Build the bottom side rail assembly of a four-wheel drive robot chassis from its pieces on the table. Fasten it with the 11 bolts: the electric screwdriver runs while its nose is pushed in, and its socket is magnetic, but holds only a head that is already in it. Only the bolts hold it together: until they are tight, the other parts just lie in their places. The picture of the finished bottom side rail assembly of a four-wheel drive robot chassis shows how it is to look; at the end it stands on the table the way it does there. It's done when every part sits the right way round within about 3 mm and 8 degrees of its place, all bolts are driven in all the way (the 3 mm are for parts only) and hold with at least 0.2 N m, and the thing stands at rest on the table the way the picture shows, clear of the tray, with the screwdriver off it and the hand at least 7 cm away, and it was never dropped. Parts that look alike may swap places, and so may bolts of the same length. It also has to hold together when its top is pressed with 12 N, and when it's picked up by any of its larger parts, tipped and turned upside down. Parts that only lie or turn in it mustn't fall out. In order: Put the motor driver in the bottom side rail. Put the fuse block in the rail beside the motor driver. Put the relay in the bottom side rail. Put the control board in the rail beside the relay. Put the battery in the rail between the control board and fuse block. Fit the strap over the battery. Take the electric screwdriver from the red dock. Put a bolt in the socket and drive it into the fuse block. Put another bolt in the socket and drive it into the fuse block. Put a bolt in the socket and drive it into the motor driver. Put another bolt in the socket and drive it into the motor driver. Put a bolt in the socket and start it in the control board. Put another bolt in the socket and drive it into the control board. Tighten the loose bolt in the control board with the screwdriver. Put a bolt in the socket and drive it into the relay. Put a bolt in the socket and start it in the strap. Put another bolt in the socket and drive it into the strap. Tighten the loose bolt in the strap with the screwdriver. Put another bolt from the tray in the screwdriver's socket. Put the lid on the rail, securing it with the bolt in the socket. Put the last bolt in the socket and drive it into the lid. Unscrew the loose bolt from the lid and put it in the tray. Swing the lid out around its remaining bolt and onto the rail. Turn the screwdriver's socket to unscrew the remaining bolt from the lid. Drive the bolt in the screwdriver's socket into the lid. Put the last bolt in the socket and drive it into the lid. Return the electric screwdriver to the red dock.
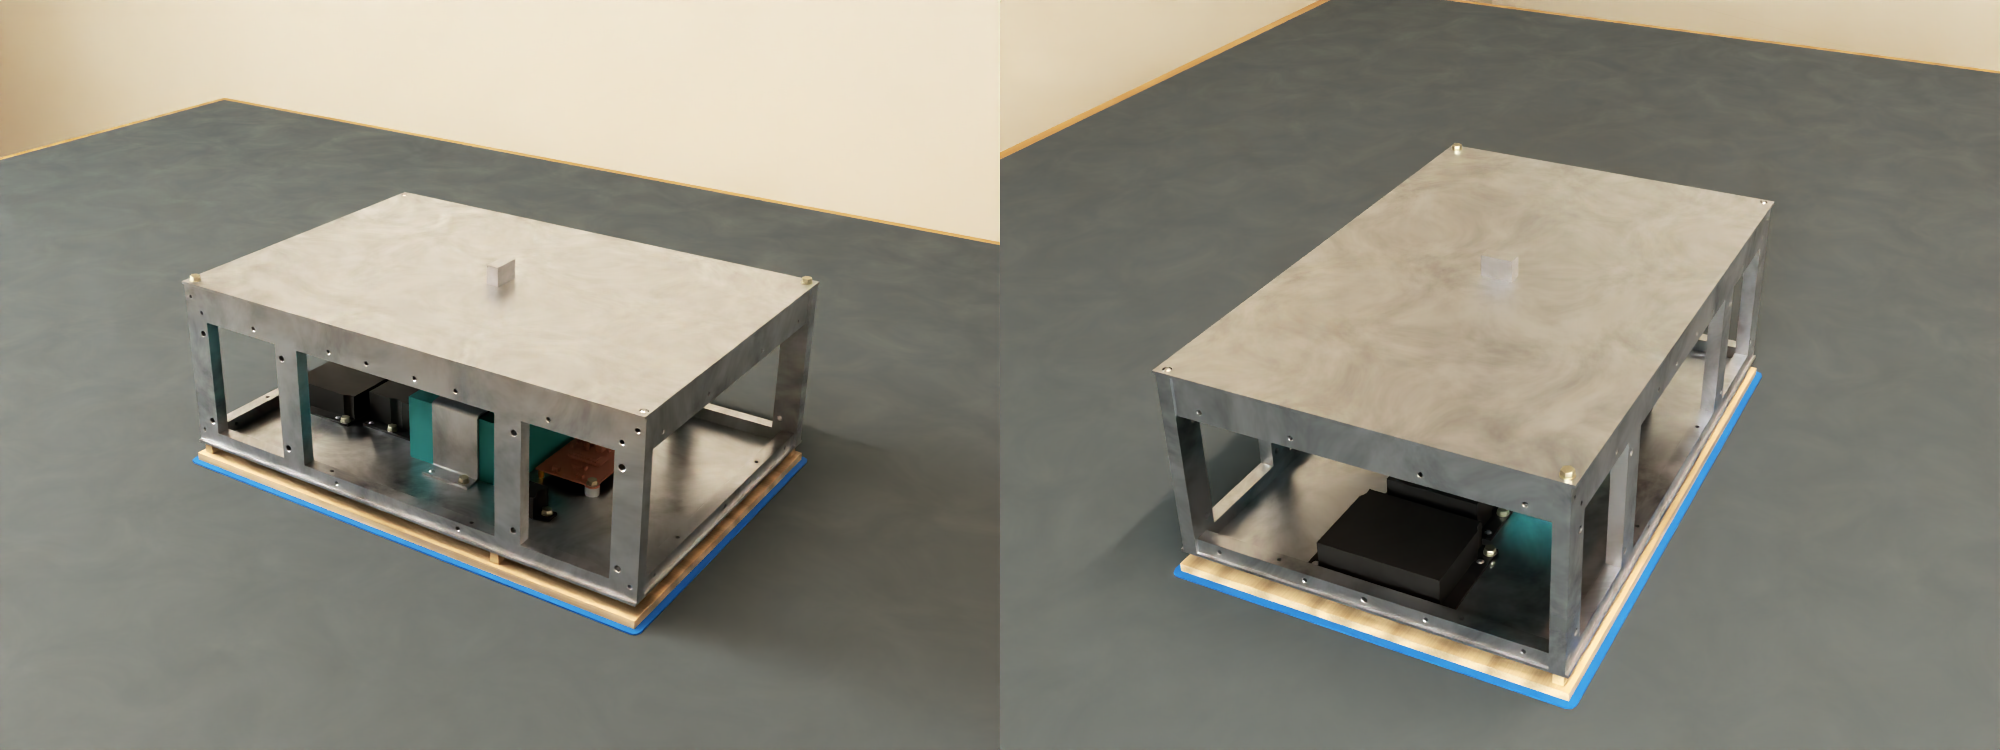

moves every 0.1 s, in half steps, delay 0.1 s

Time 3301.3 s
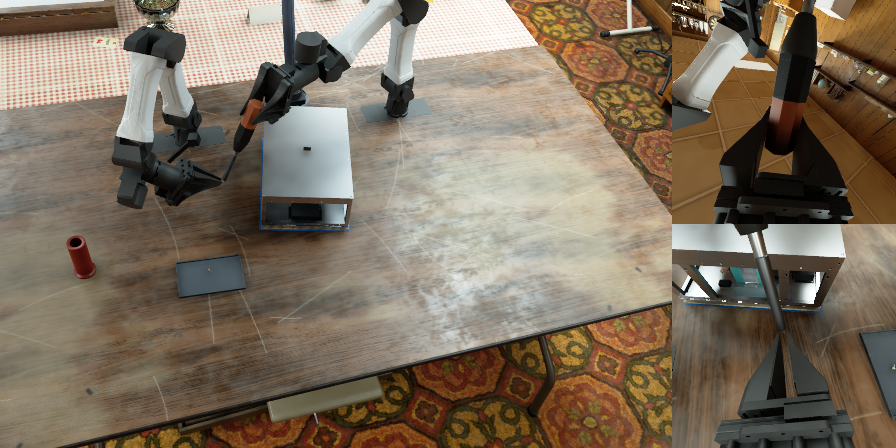C551 R456806523580558512525486404010 L475764532439488421578513438034

hold
hold
hold
hold
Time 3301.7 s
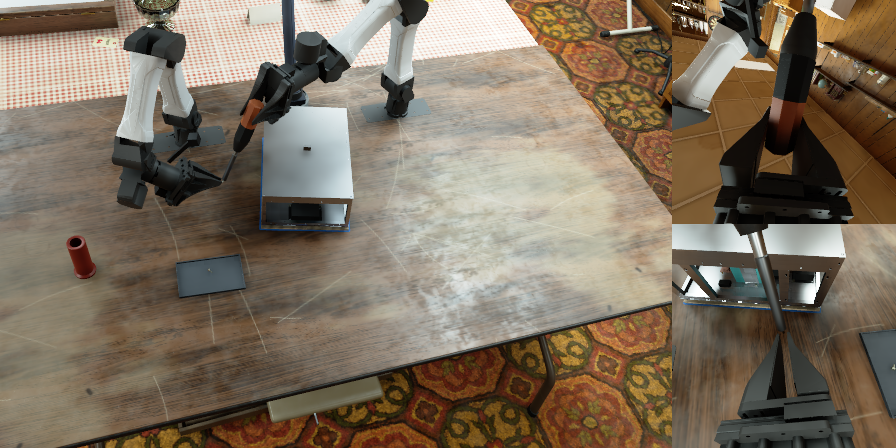C551 R456806523580558512525486404010 L475764532439488421578513438034

hold
hold
hold
hold
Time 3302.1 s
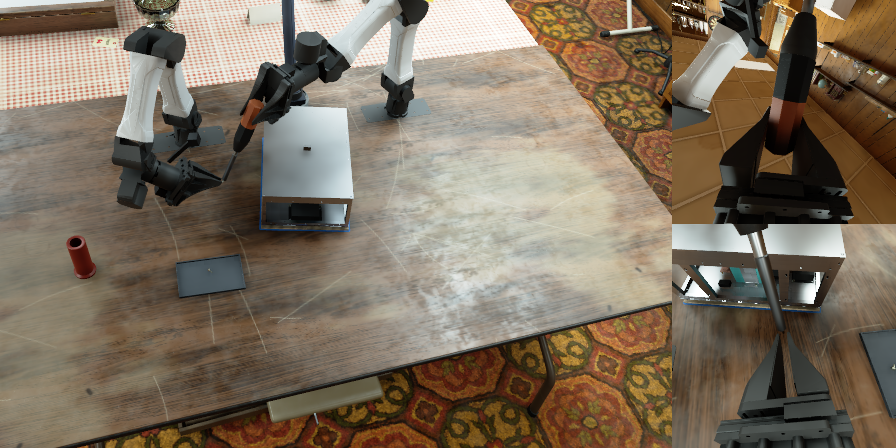C551 R456806523580558512525486404010 L475764532439488421578513438034

hold
hold
hold
R504500500
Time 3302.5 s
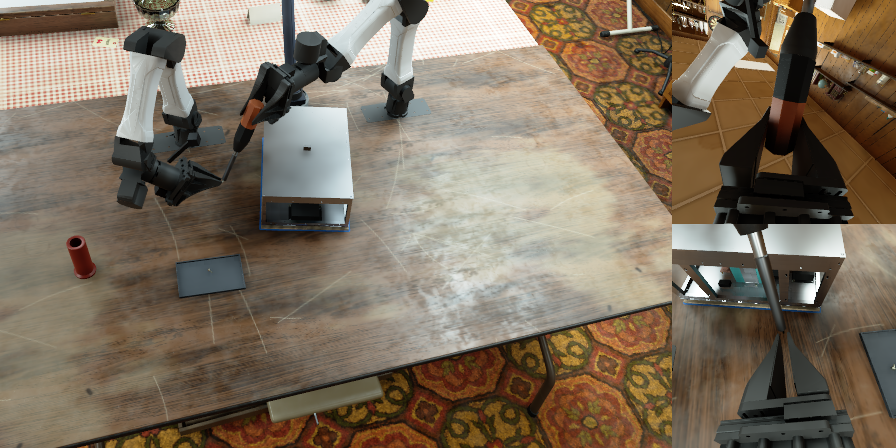C551 R456806523580558512525486404010 L475764532439488421578513438034

R506502501
R504504500
R504504500
R506502501
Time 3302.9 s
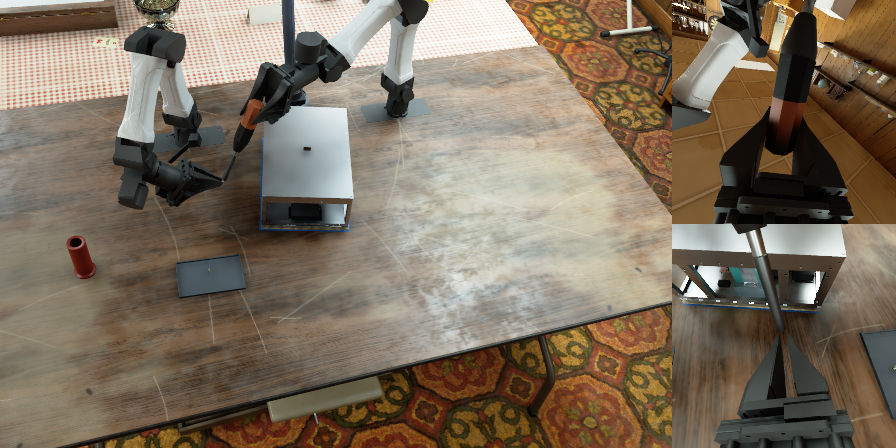C551 R457806523580558512525486404010 L475764532439488421578513438034

R508502502
R509502500
R507502499
R504502500
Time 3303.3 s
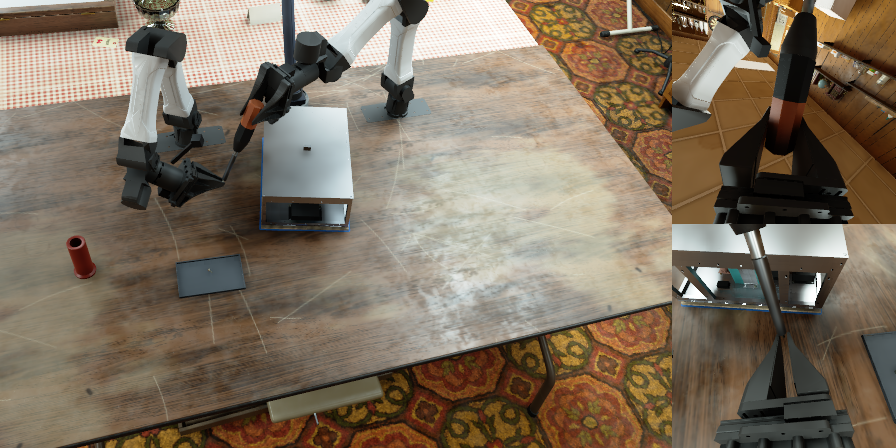C551 R458807523580558512525486404010 L475764532439488421578513438034

hold
hold
hold
hold
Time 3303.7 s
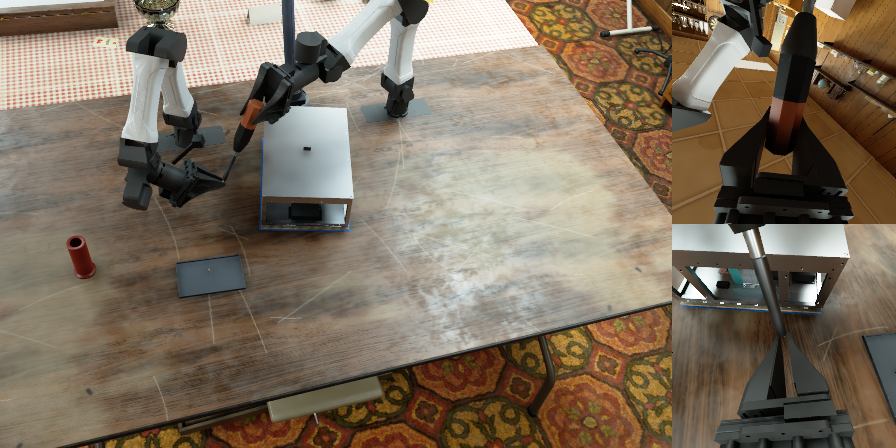C551 R459807523580558512525486404010 L475764532439488421578513438034

hold
hold
hold
hold
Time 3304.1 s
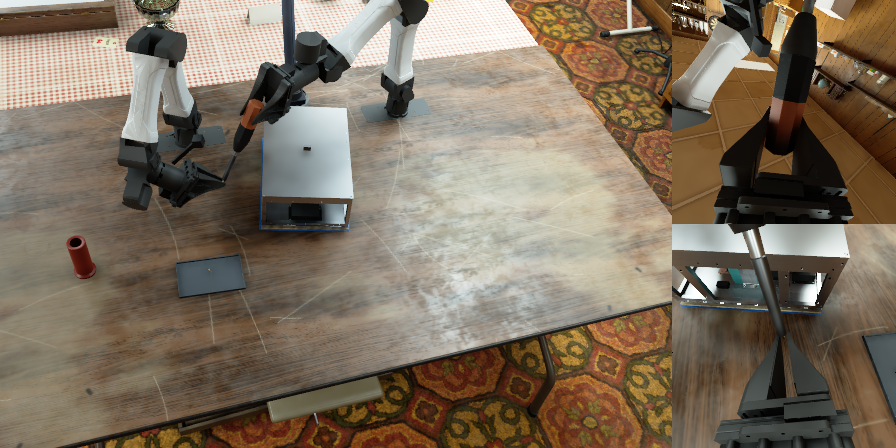C551 R459807523580558512525486404010 L475764532439488421578513438034

hold
hold
hold
hold
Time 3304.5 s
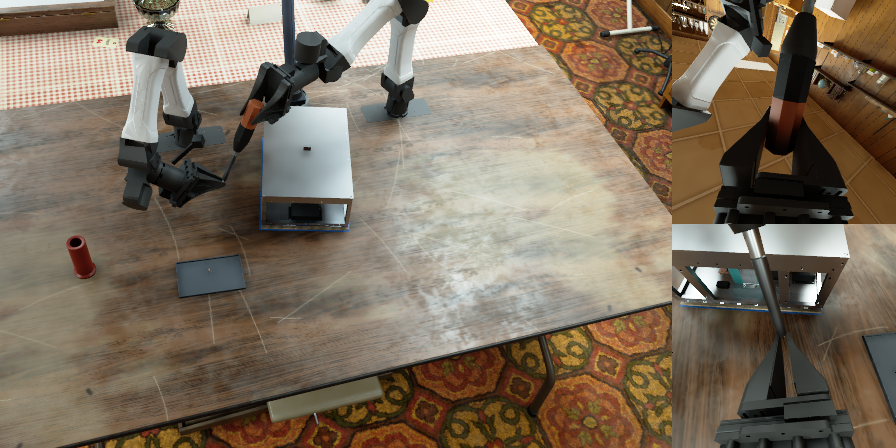C551 R459807523580558512525486404010 L475764532439488421578513438034

hold
hold
hold
hold
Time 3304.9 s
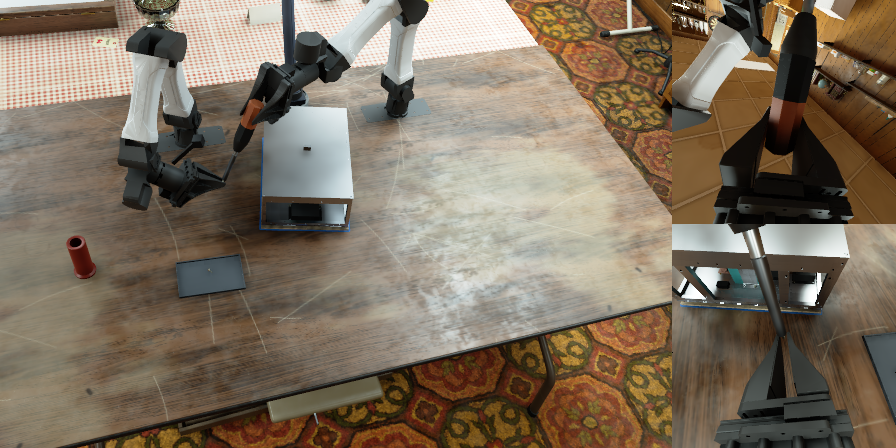C551 R459807523580558512525486404010 L475764532439488421578513438034

hold
hold
hold
hold
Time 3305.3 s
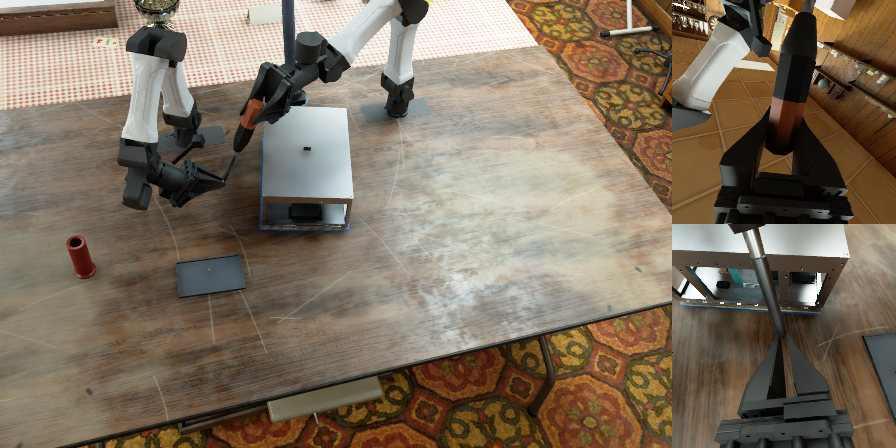C551 R459807523580558512525486404010 L475764532439488421578513438034

hold
hold
hold
hold
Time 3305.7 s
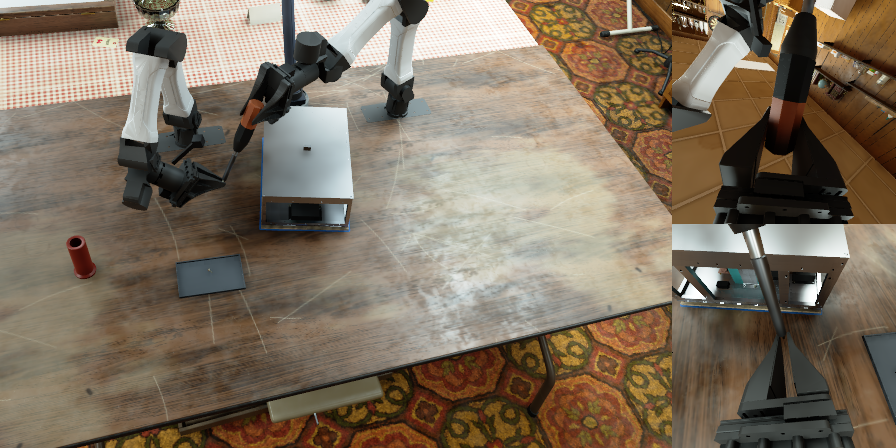C551 R459807523580558512525486404010 L475764532439488421578513438034

hold
hold
hold
hold
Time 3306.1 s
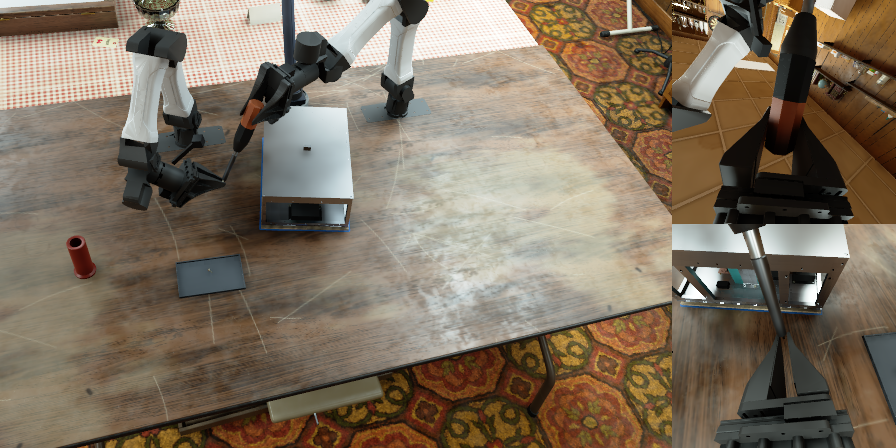C551 R459807523580558512525486404010 L475764532439488421578513438034

hold
hold
hold
hold
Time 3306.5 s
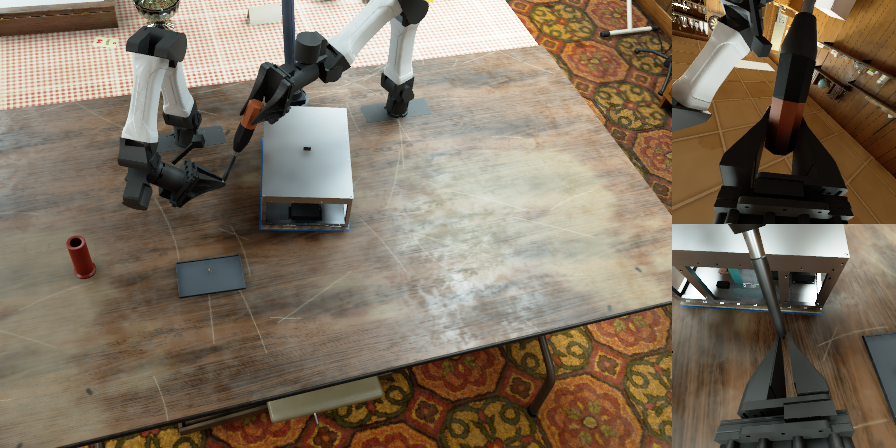C551 R459807523580558512525486404010 L475764532439488421578513438034

hold
hold
hold
hold
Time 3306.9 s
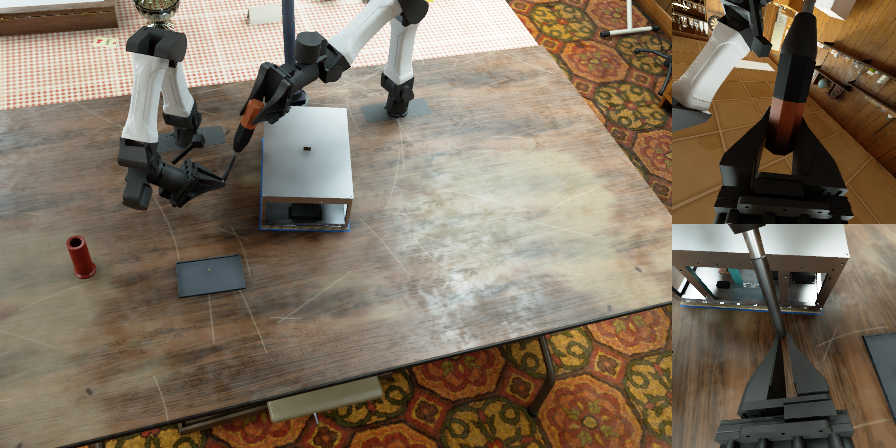C551 R459807523580558512525486404010 L475764532439488421578513438034

hold
hold
hold
hold
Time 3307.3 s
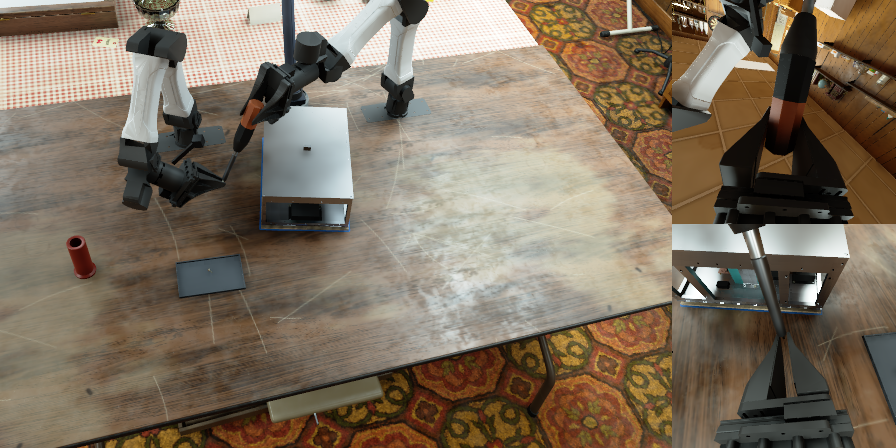C551 R459807523580558512525486404010 L475764532439488421578513438034

hold
hold
hold
hold
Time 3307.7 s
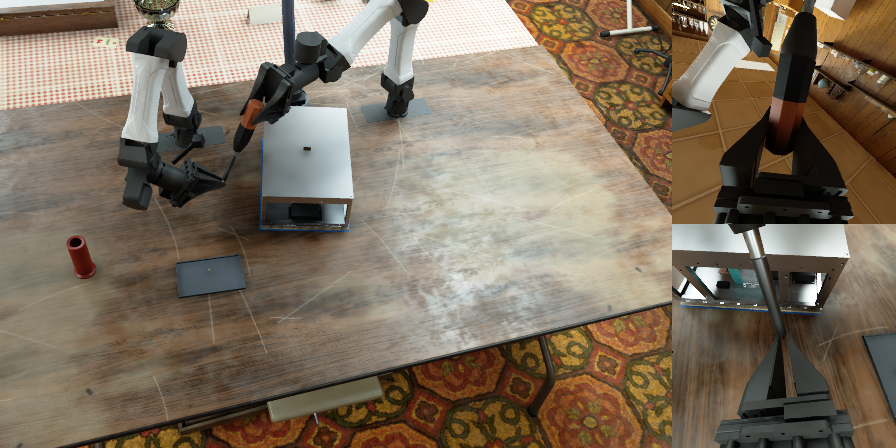C551 R459807523580558512525486404010 L475764532439488421578513438034

hold
hold
hold
hold
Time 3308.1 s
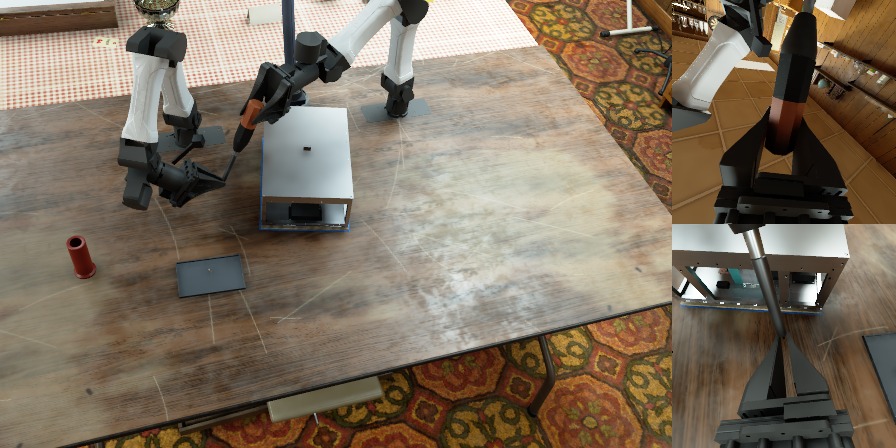C551 R459807523580558512525486404010 L475764532439488421578513438034

hold
hold
hold
hold
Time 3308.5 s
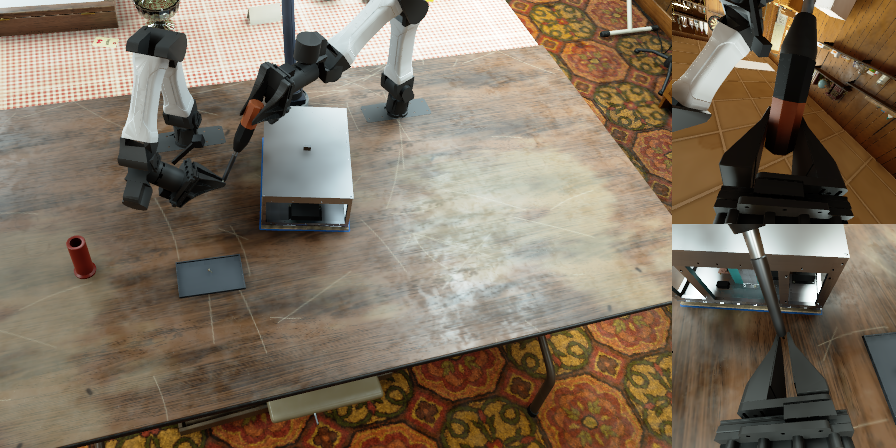C551 R459807523580558512525486404010 L475764532439488421578513438034

hold
hold
hold
hold
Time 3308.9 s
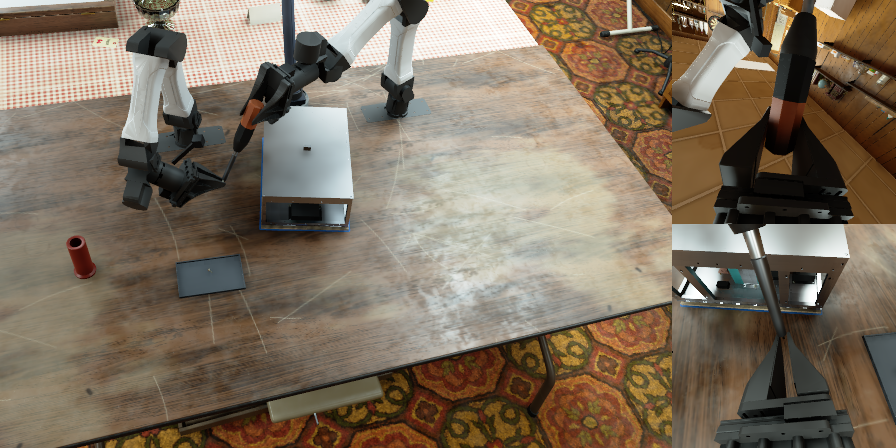C551 R459807523580558512525486404010 L475764532439488421578513438034

hold
hold
hold
hold
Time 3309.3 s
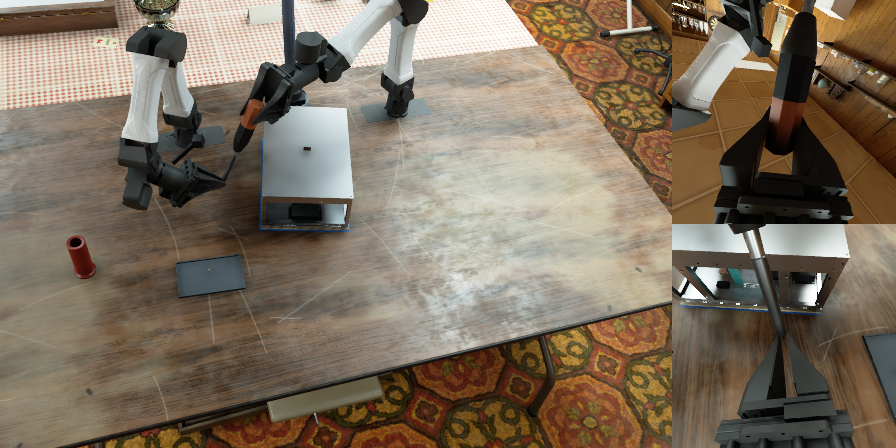C551 R459807523580558512525486404010 L475764532439488421578513438034

hold
hold
hold
hold
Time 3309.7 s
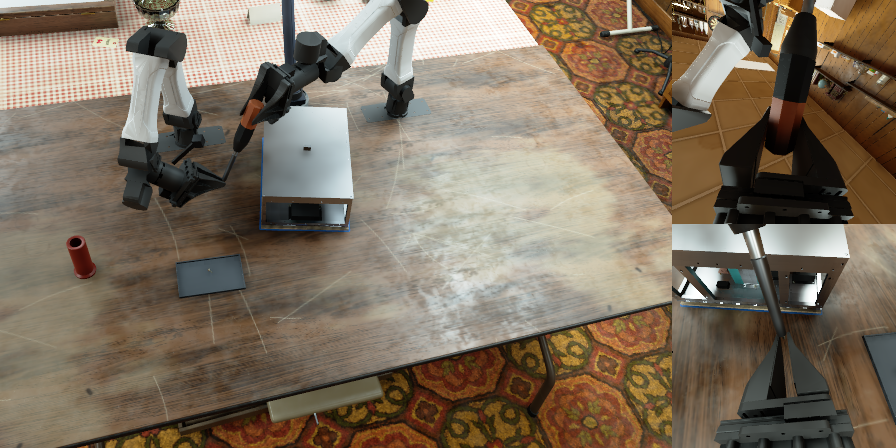C551 R459807523580558512525486404010 L475764532439488421578513438034

hold
hold
hold
hold
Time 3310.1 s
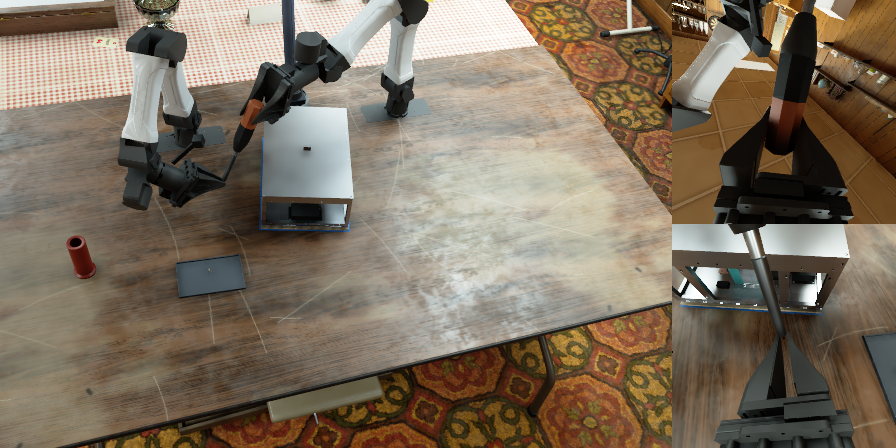C551 R459807523580558512525486404010 L475764532439488421578513438034

hold
hold
hold
hold
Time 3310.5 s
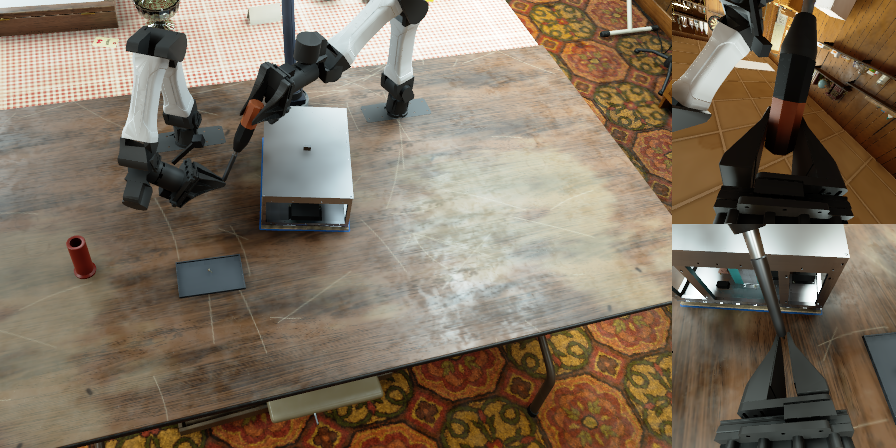C551 R459807523580558512525486404010 L475764532439488421578513438034

hold
hold
hold
hold
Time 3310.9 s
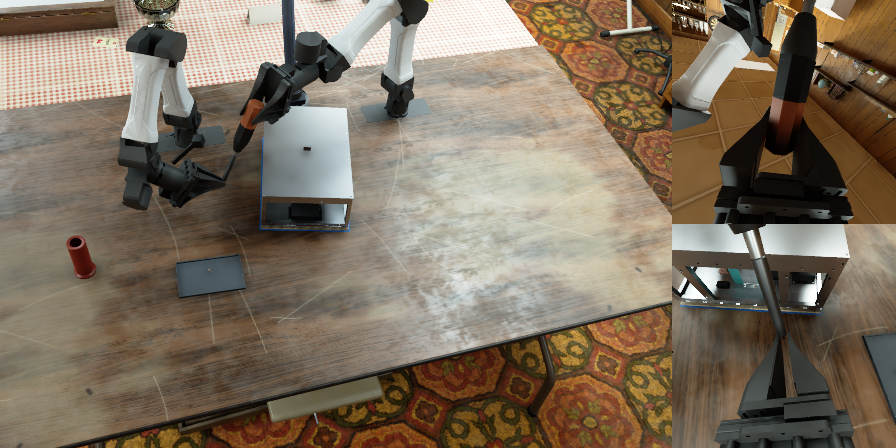C551 R459807523580558512525486404010 L475764532439488421578513438034

R501498498498500499497
hold
R500498500500500500497
hold
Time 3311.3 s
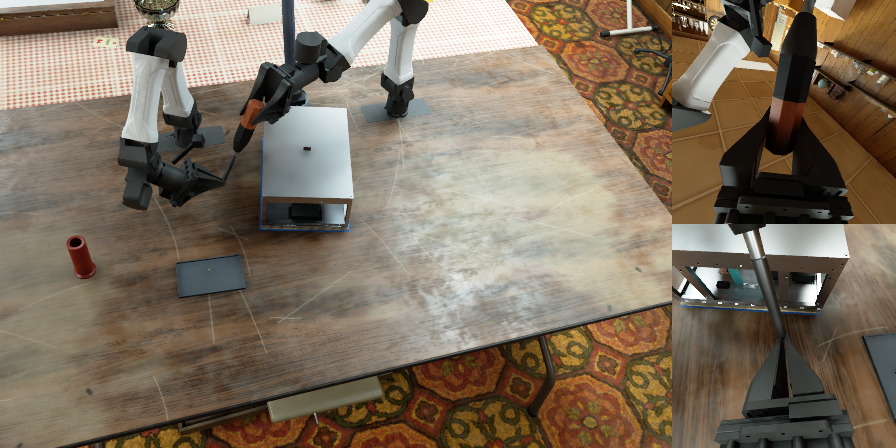C551 R459807523580559512525486404002 L475764532439488422577514438033

R504496502
hold
hold
R504490506506502496505
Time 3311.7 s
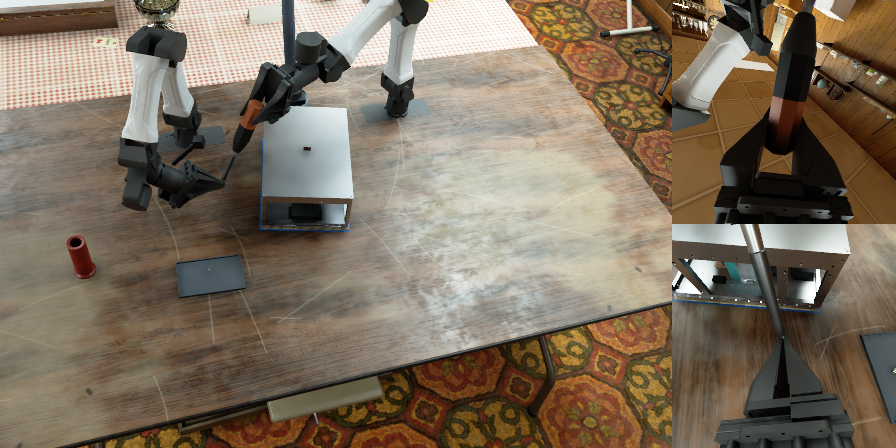C551 R458808522579560511525484405002 L475764532439489421577514438033

hold
hold
R505488507505500494505
R506488505505500494505
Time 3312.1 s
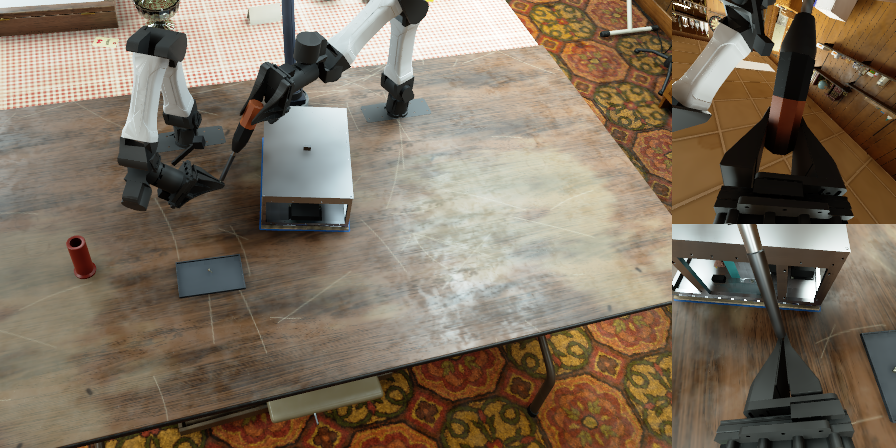C551 R458808522579560511525484405003 L475764532439488422577514438033

R504490504506502496505
R504492506506502496500
R504492506506502496505
hold
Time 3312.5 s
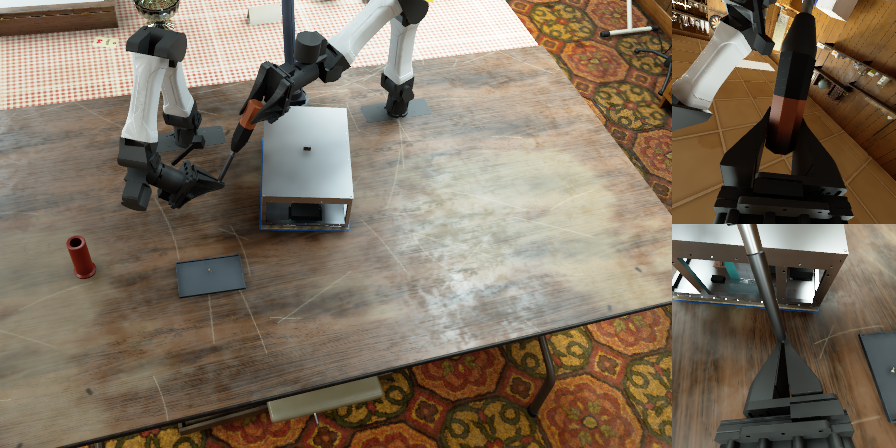C551 R458808522579560510525483405003 L475764532439488422577514438033

R505490507506502496505
hold
R505488507505500494500
hold
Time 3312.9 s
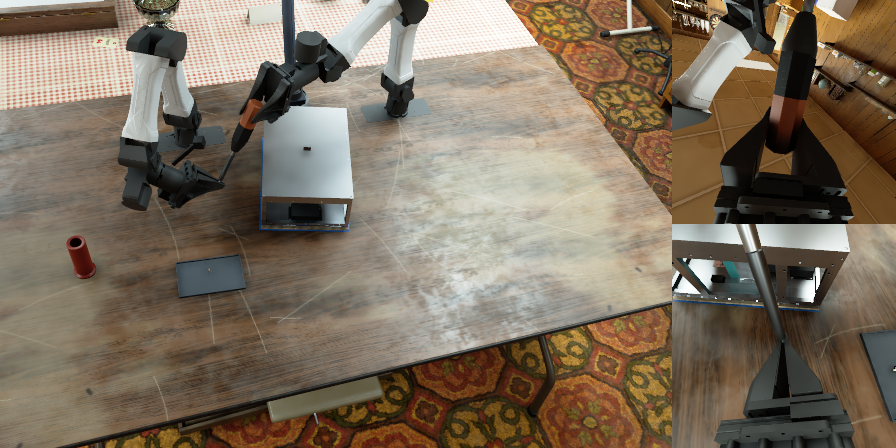C551 R458808522579560510525484405003 L475763532439488422577514438033

hold
hold
hold
hold
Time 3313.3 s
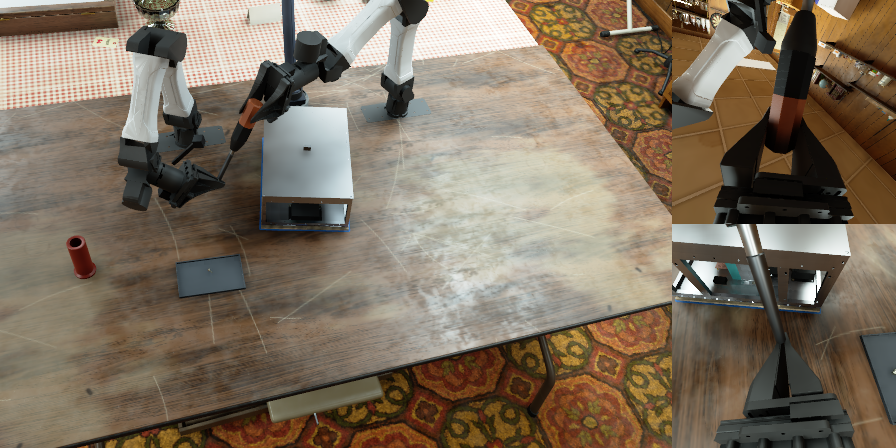C551 R458808522579560511526484405002 L475763532439487422577515437033

hold
hold
hold
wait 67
R504492504506502496514
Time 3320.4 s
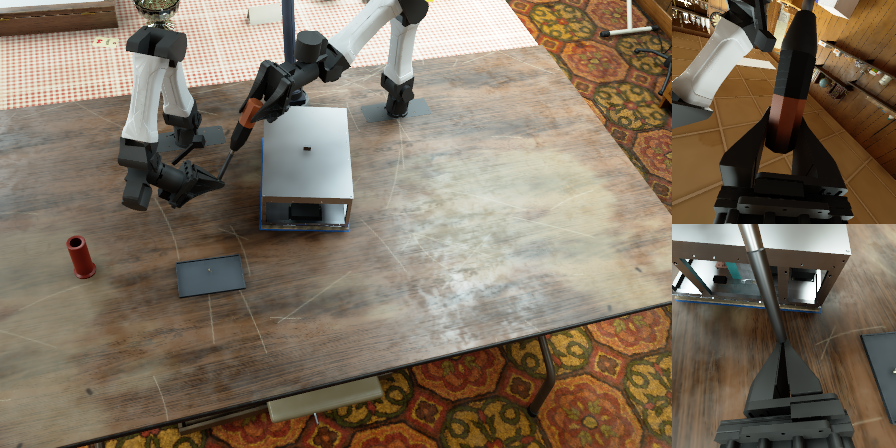C551 R458808522579560511526484405002 L475763532439487422577515437034

R504492504506502496508
hold
R504492502
hold
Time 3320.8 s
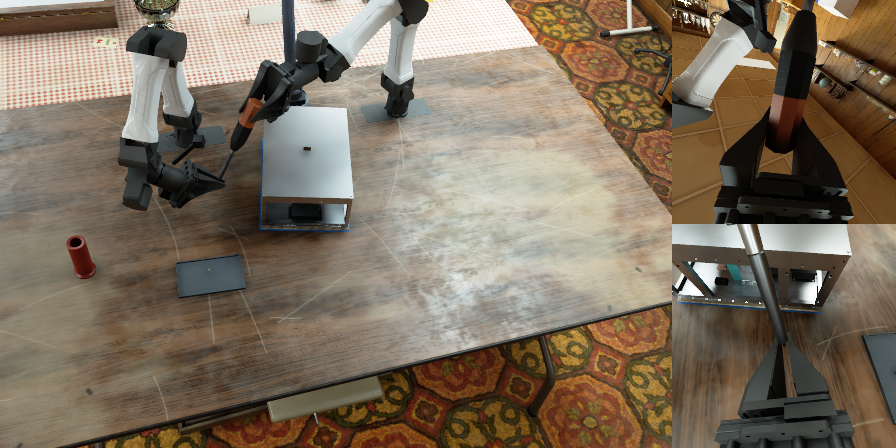C551 R459808523579559512525485404010 L475763532439487422577515437034

hold
hold
hold
hold
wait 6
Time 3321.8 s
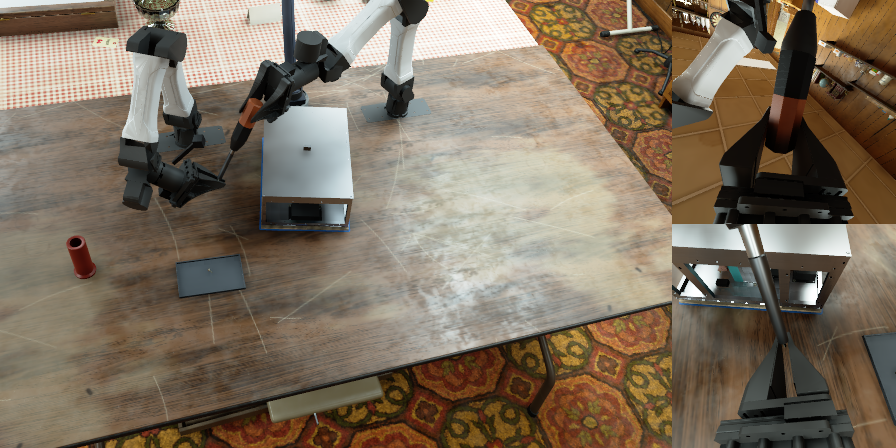C551 R459808523580559512525486404010 L475763532439487422577515437034

hold
hold
hold
hold
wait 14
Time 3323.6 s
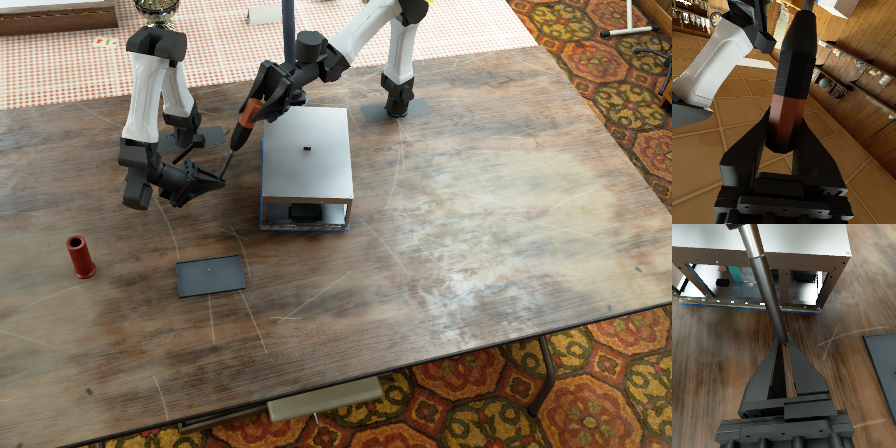C551 R459808523580559512525486404010 L475763532439487422577515437034

hold
hold
hold
hold
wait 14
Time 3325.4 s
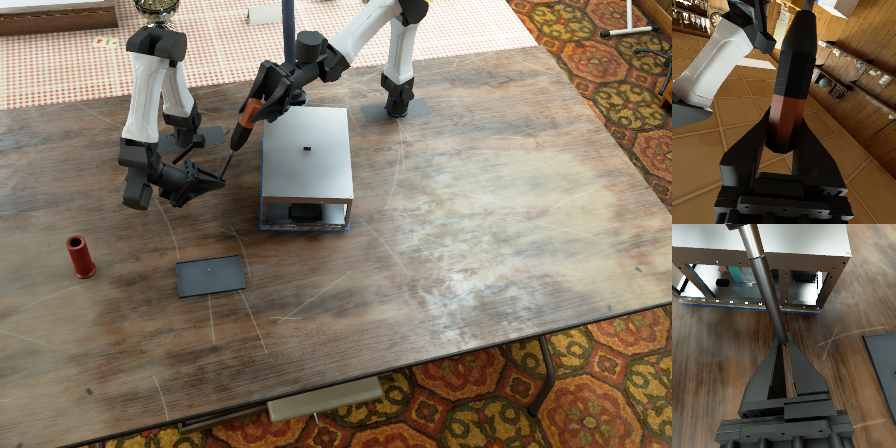C551 R459808523580559512525486404010 L475763532439487422577515437034

hold
hold
hold
hold
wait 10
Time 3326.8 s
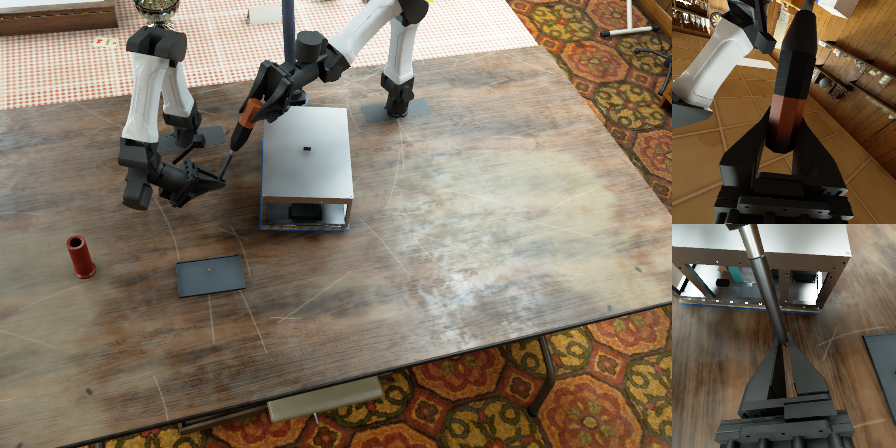C551 R459808523580559512525486404010 L475763532439487422577515437034

hold
hold
hold
hold
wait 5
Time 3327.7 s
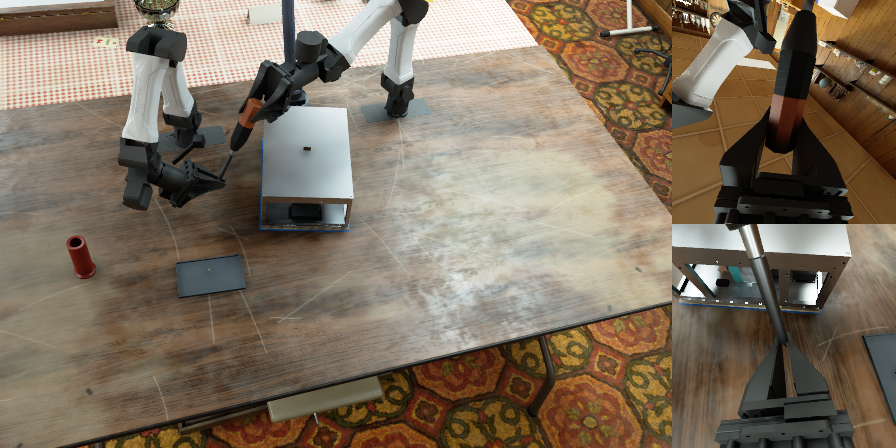C551 R459808523580559512525486404010 L475763532439487422577515437034

hold
hold
hold
hold
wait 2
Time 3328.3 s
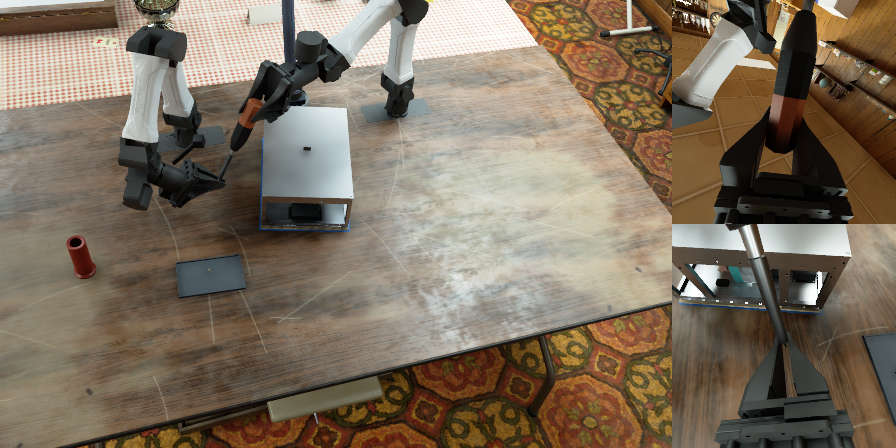C551 R459808523580559512525486404010 L475763532439487422577515437034

hold
hold
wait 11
R498498499 L502456501
R496500498 L502454501
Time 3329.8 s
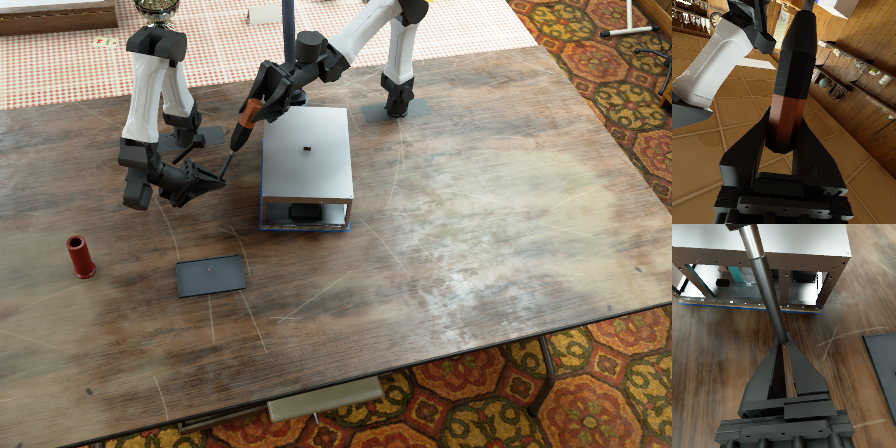C551 R459808523580559512525486404010 L475763532439487422577515437034

R493500496 L504448504
R485498495498500499500 L507440504487500516500
R476494495 L513430506
R471490495499498502500 L513424509
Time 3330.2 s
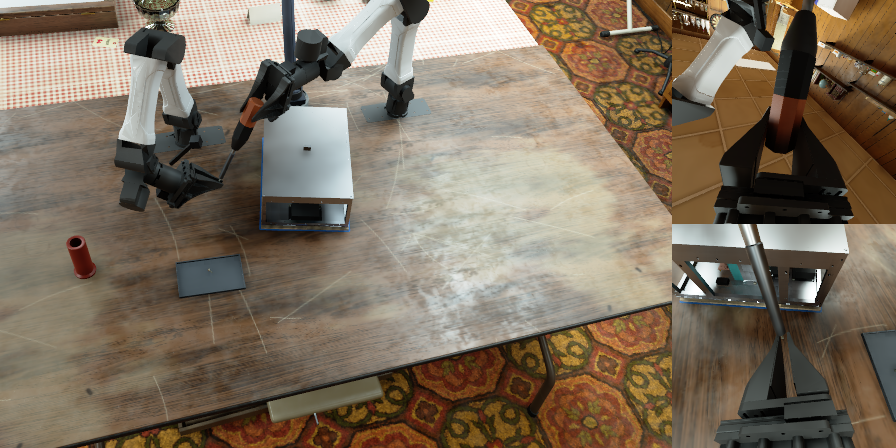C551 R457808522580559512525485404010 L475762532439487422577514437034

R469486495 L517418511
R470486496 L519414512
R476488499 L519416512487500516500
R482490500 L517420511
